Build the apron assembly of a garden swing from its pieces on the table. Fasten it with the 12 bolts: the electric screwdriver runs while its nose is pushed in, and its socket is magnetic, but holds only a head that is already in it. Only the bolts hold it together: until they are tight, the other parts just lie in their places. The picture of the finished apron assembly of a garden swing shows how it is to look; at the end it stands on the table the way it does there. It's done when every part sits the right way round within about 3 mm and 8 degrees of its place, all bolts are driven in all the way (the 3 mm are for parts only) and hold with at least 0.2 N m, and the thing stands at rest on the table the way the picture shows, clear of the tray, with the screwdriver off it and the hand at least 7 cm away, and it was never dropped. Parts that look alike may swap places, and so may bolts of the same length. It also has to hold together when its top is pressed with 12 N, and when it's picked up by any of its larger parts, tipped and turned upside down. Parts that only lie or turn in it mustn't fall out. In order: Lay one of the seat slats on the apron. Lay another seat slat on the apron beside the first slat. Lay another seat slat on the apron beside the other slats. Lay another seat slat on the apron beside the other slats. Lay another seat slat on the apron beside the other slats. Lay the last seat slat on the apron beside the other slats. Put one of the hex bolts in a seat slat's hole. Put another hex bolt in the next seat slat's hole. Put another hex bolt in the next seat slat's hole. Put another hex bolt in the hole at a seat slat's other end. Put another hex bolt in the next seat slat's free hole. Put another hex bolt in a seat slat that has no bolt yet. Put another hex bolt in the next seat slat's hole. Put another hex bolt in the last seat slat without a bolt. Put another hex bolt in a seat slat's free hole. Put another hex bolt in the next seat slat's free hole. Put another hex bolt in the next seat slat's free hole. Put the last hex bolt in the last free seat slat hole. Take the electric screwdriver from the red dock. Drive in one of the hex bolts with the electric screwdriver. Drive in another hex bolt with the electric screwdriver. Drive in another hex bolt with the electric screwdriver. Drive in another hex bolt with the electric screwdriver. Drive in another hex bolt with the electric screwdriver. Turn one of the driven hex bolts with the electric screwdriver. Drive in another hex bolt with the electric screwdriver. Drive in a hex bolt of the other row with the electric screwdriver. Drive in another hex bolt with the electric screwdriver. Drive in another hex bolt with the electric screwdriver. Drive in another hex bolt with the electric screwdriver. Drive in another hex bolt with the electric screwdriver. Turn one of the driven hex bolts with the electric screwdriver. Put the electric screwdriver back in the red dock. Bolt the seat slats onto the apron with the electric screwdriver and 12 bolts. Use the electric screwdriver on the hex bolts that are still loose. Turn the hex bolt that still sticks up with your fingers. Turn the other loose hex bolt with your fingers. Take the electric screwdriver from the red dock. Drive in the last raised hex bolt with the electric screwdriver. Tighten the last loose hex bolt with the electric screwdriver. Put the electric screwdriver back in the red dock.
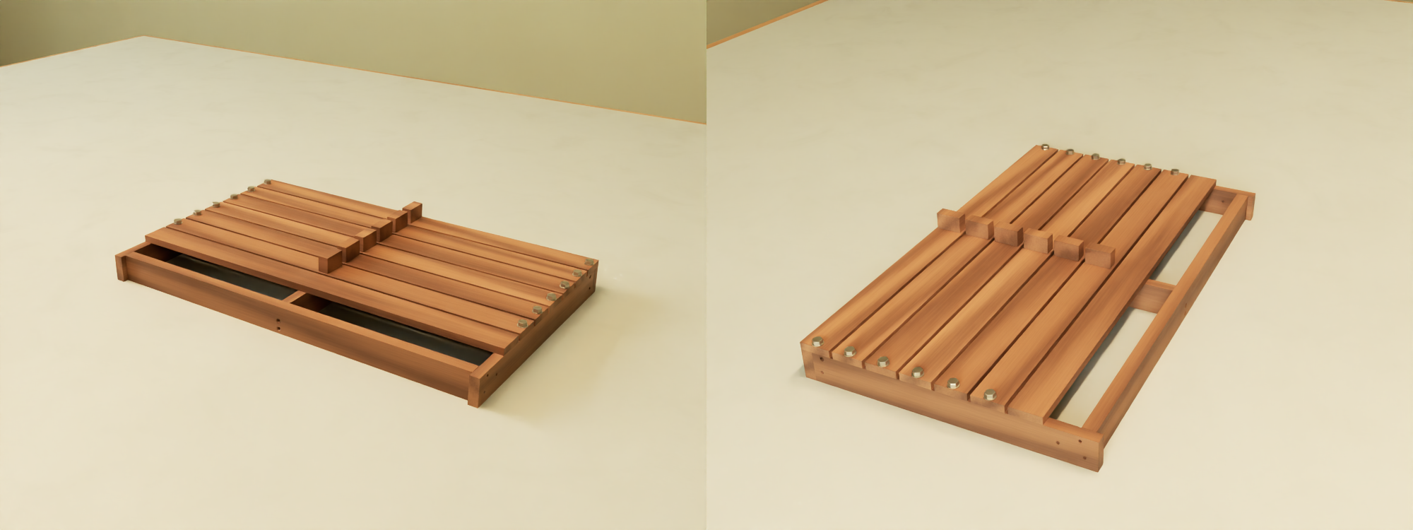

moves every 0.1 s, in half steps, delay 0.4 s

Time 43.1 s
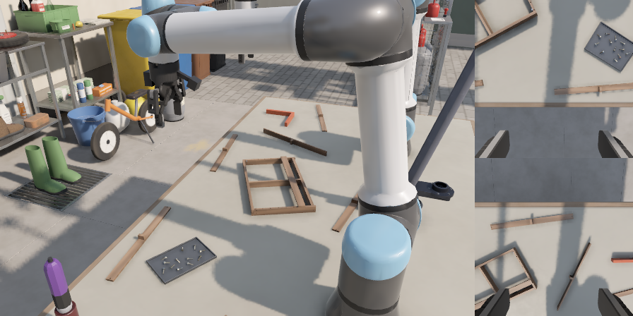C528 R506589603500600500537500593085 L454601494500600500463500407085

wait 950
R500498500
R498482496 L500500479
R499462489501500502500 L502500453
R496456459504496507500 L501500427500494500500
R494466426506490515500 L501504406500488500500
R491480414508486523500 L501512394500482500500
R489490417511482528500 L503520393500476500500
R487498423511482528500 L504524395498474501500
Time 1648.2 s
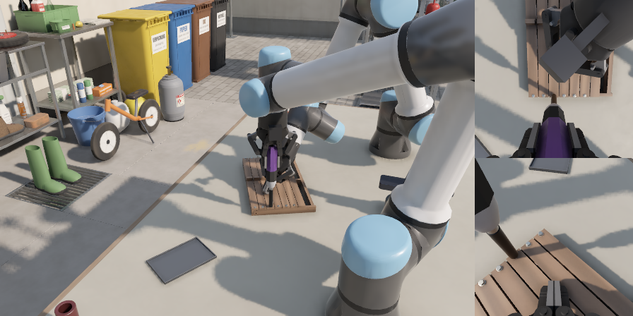C528 R520662505458577453425499566000 L522630488500600503600499508027

hold
hold
hold
hold
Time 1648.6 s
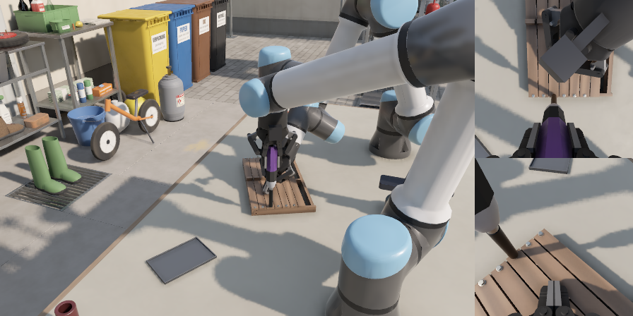C528 R520662505458577453425499566000 L522630488500600503600499508027

hold
hold
hold
hold
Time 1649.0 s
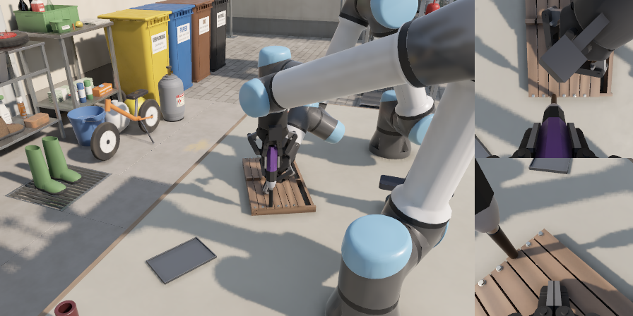C528 R520662505458577453425499566000 L522630488500600503600499508027

hold
hold
hold
hold
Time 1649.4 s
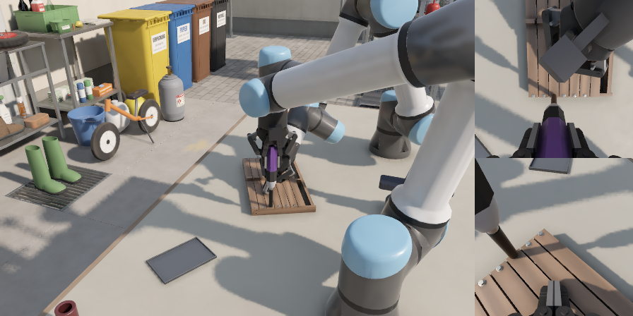C528 R520662505458577453425499566000 L522630488500600503600499508027

hold
hold
hold
hold
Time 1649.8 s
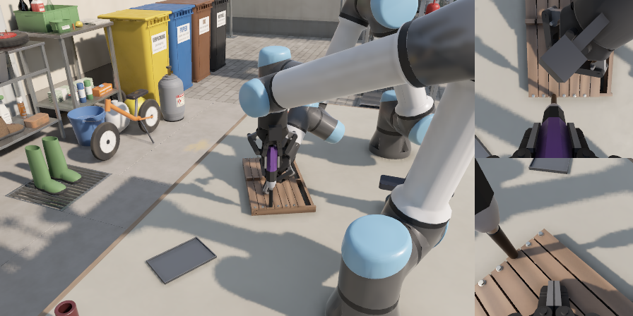C528 R520662505458577453425499566000 L522630488500600503600499508027

hold
hold
hold
hold
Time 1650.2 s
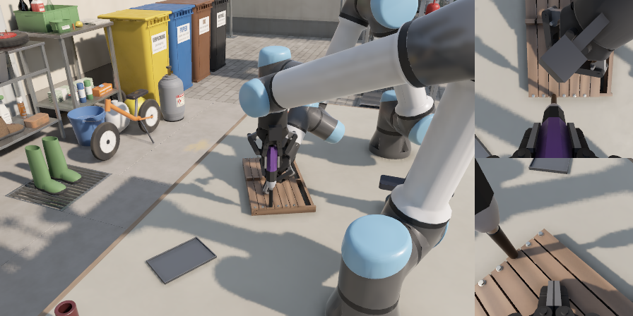C528 R520662505458577453425499566000 L522630488500600503600499508027

hold
hold
hold
hold
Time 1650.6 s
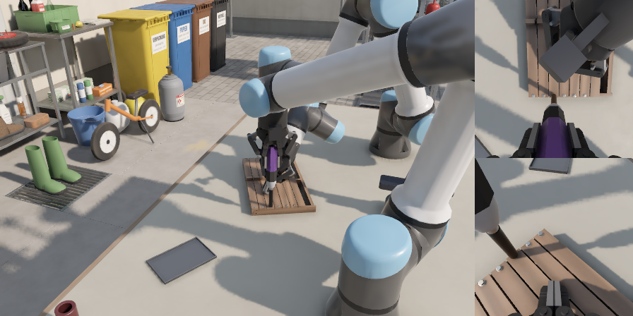C528 R520662505458577453425499566000 L522630488500600503600499508027

hold
hold
hold
hold
